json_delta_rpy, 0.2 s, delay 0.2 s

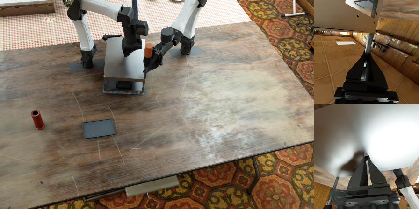R 171 -105 906, 2 18 -98, -97 25 2, 7. L 341 -44 939, 61 -79 -11, 79 62 -3, 10. Camera 1401 -410 2071, -58 25 -78, 29 95 9

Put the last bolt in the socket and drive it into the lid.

{"right": {"grip": 0.00}, "left": {"grip": 0.00}}
